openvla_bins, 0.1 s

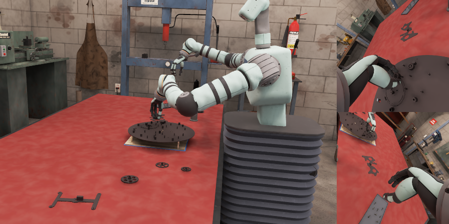R 56 -239 2030, -5 97 25, -82 10 -57, 27, tips 13 20 105, 20 59 106, 5 59 105. L -56 23 1577, -2 98 22, 59 19 -79, 15, tips 13 -26 104, 20 -54 105, 6 -53 105. Base. Camera 501, 5 -97 -25

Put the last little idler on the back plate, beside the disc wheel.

128 128 128 128 128 128 86 128 128 128 128 128 128 128 128 128 128 131 129 128 128 128 35 128 128 128 128 128 128 128 128 128 128 128 128
